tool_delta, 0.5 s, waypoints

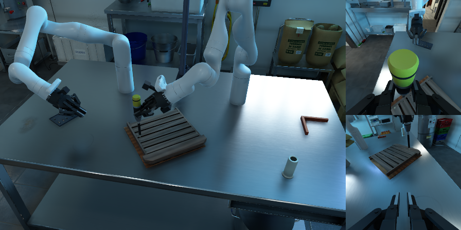R -431 777 1029, 81 57 -16, -29 14 -95, 15. L -135 684 912, -81 58 9, 11 1 99, 31. Camera 914, 0 61 79, 100 0 0

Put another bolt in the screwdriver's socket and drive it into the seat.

R444477446491462514500 L464499517500500500469
